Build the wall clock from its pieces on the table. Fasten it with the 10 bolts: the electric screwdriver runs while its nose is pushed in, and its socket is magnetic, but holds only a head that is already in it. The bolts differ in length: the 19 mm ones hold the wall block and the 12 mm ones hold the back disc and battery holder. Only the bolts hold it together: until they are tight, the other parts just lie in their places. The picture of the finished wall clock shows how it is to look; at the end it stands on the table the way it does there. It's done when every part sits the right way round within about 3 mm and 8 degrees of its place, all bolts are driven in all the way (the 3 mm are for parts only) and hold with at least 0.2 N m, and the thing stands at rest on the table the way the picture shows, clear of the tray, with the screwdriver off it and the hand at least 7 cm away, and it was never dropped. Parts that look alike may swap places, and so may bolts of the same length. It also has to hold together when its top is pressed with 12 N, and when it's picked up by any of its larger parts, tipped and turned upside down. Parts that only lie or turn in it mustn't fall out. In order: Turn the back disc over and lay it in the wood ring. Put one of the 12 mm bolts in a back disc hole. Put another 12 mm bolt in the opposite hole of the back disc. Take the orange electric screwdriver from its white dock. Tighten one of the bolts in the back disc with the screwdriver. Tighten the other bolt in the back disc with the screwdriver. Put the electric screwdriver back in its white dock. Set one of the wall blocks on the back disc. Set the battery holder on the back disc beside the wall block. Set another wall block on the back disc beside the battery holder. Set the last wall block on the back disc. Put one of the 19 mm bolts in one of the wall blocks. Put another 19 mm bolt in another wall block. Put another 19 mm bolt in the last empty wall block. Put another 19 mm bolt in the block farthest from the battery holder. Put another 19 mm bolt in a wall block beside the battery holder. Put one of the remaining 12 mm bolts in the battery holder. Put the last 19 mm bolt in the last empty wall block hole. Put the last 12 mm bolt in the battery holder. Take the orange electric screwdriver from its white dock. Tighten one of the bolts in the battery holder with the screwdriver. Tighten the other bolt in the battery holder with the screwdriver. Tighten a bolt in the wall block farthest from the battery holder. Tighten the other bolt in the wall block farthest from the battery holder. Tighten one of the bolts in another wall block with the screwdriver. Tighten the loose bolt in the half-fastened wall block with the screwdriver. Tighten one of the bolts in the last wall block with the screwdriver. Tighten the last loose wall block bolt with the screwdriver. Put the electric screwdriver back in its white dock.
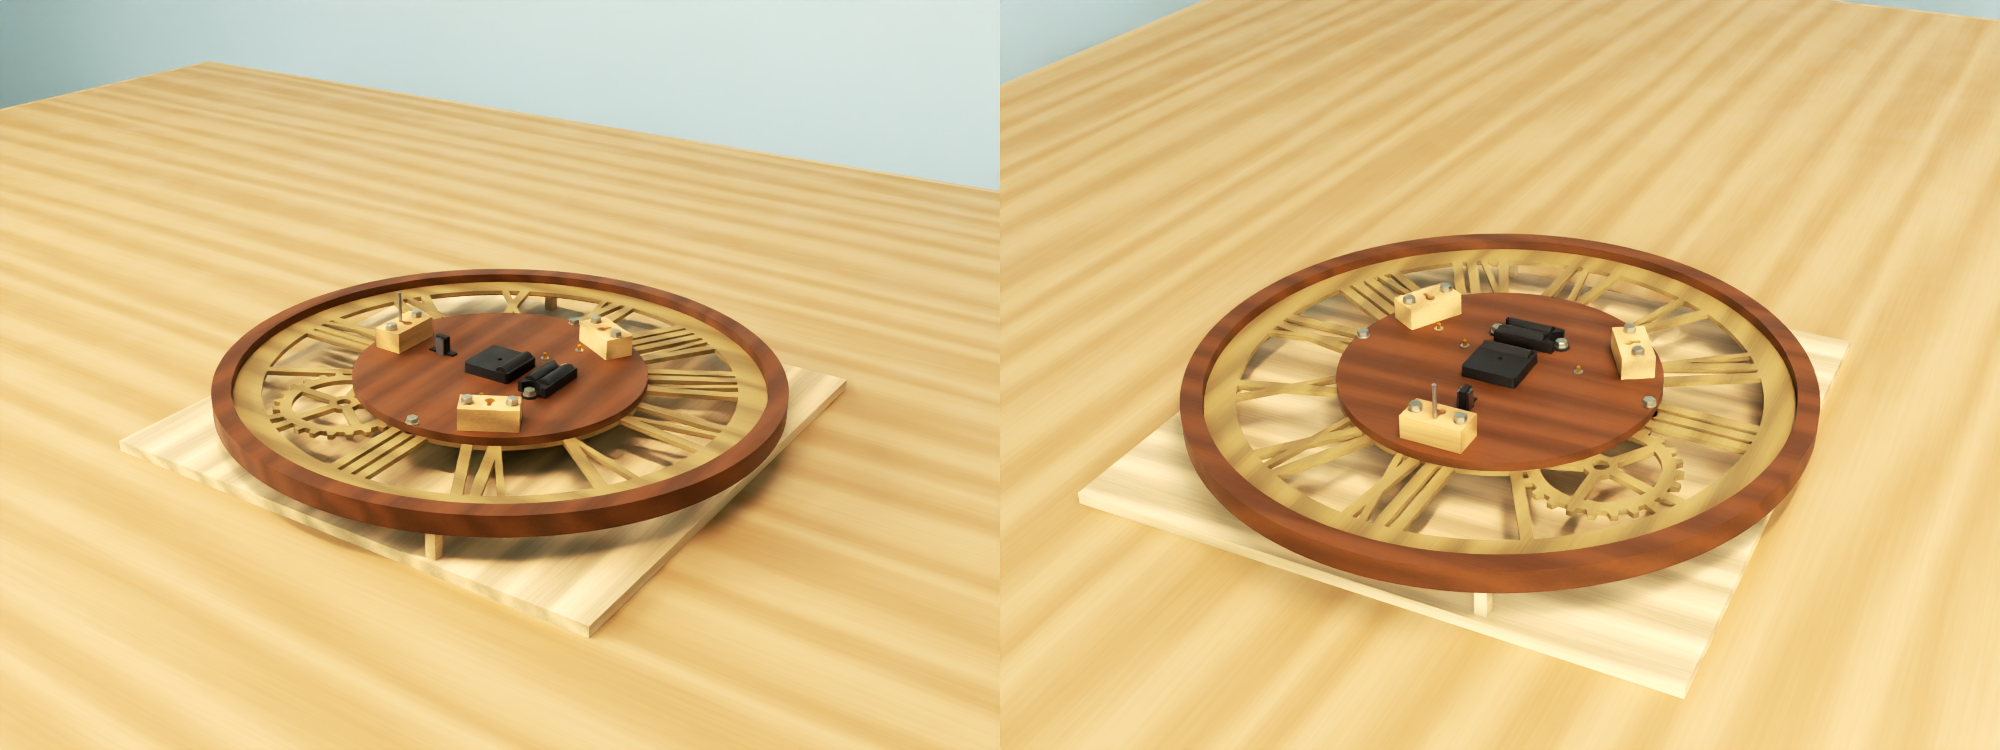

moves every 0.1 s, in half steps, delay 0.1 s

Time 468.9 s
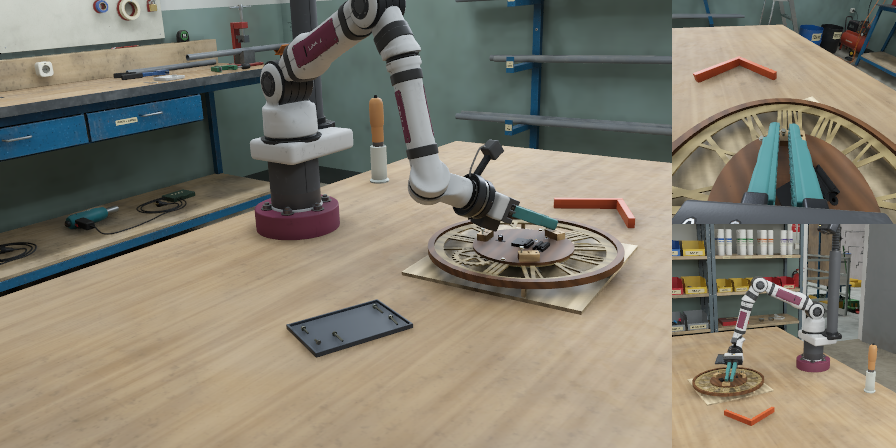C518 R585594519585542532535502406010

hold
hold
hold
hold
hold
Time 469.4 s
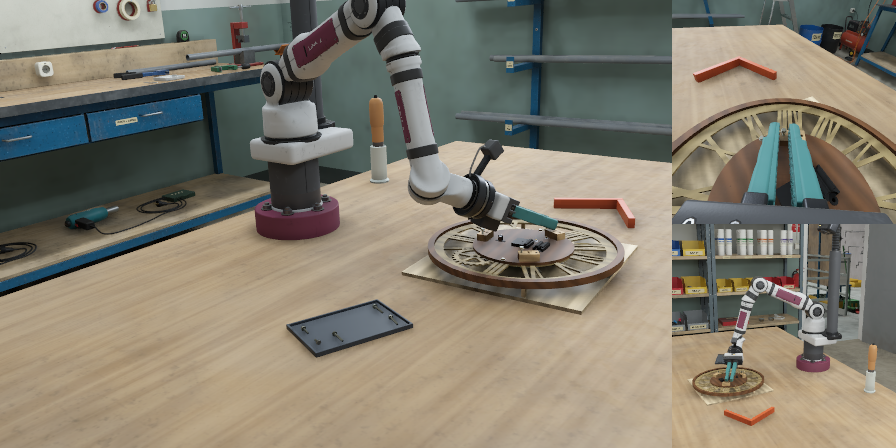C518 R585594519585542532535502406010

hold
hold
hold
hold
hold
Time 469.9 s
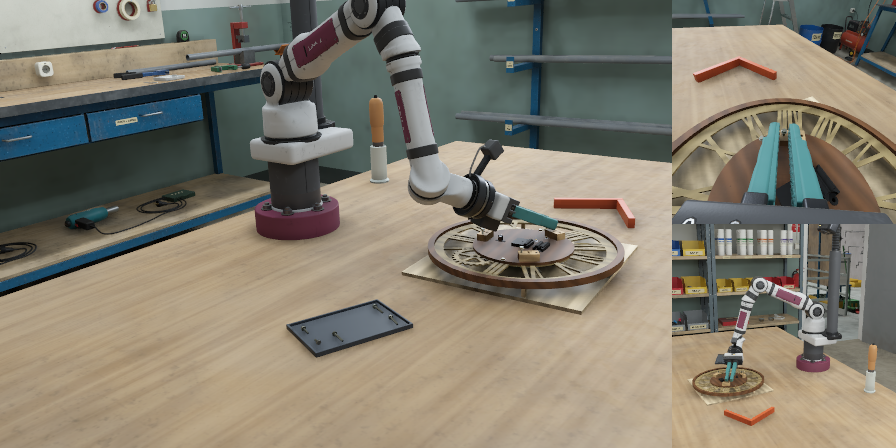C518 R585594519585542532535502406010

hold
hold
hold
hold
hold
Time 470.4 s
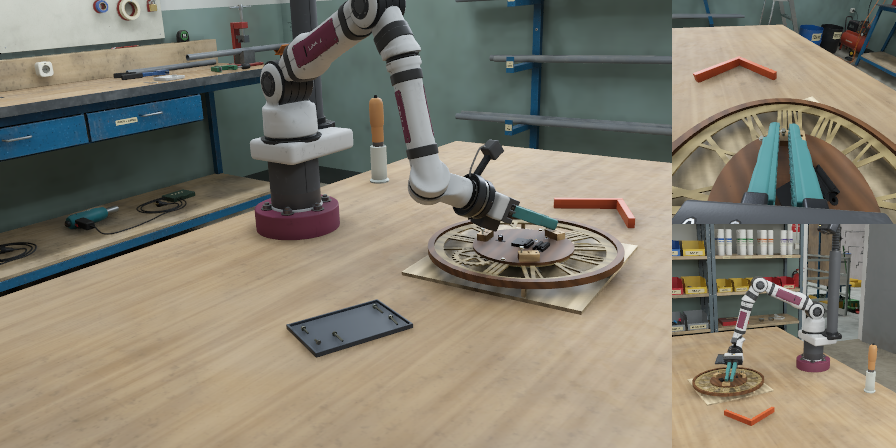C518 R585594519585542532535502406010

hold
hold
R498488499
R500470497
R483458486502508501500
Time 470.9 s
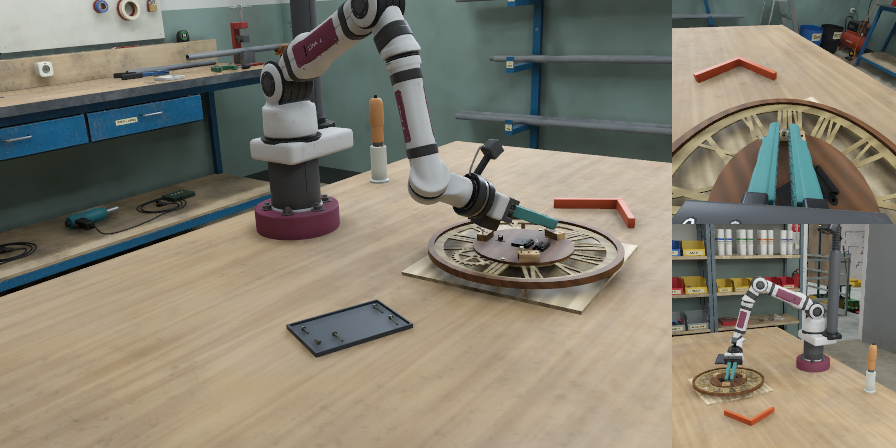C518 R585593519585542532535502406010

R460454467502518504500
R441462449501526506500
R433474443501530506500
R427484438502534507500
R424488438502534507500
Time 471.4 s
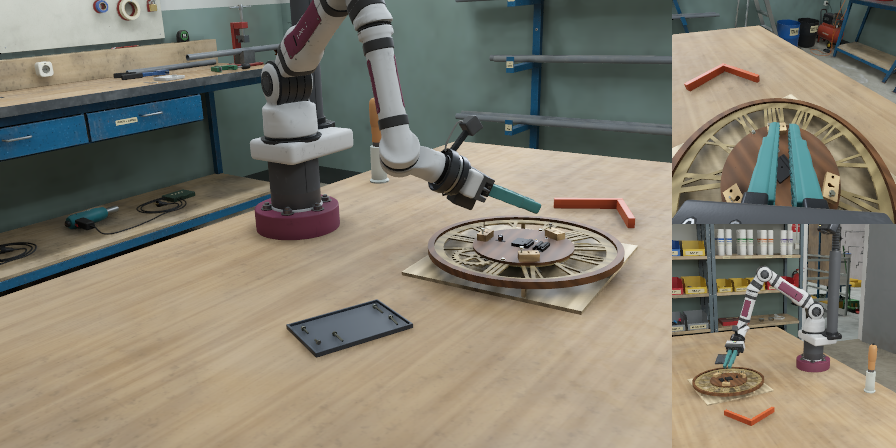C518 R574584510587545518518504402010

R419492438502536507500
R418496436502536507500
R416500435504536508500
R416504435502536510500
R416506435502536510500
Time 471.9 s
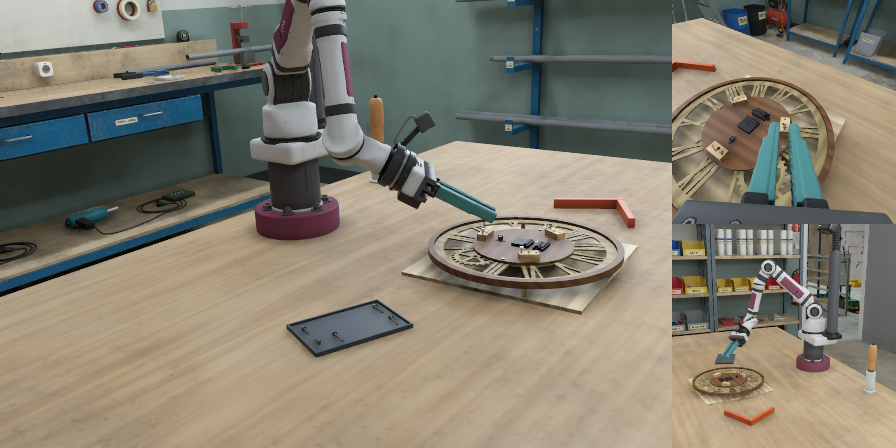C518 R553582494586550491486506401010

R415508437501538508500
R415512437501538508500
R416514435501536508500
R416518435504536508500
R417524438504536508500
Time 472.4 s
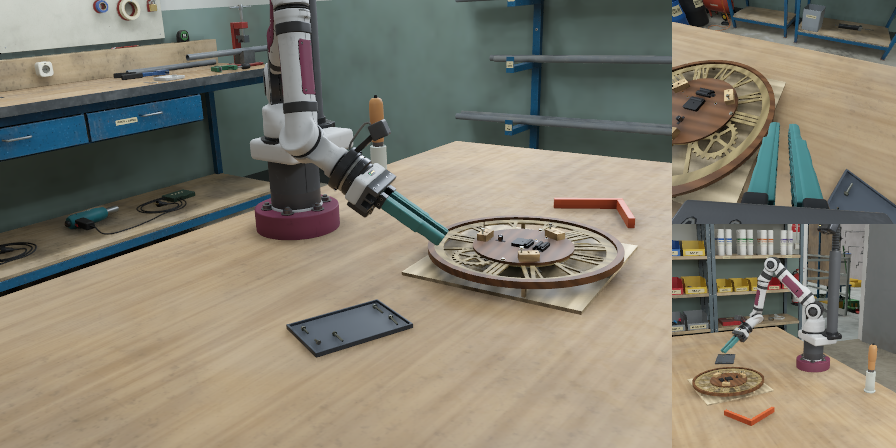C518 R532584477576556466455506411010

R415530439501538508500
R417532441501536508500
R417532441501536508500
R417534443502536510500
R420538446501534508500
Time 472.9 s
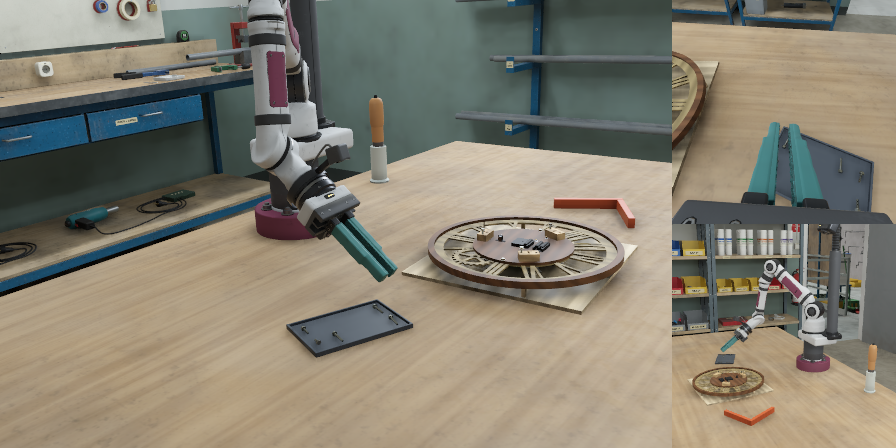C518 R510591462558561446430505429010

R425540453501530508500
R444536465501524506500
R466530478500514503500
R485520490500508503500
hold
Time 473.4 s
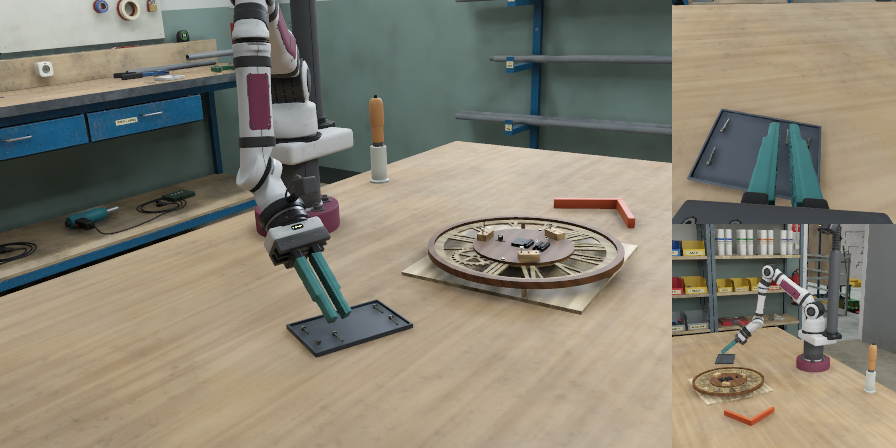C518 R495600451543564436416502446010

hold
hold
hold
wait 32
R500502500
R499504502
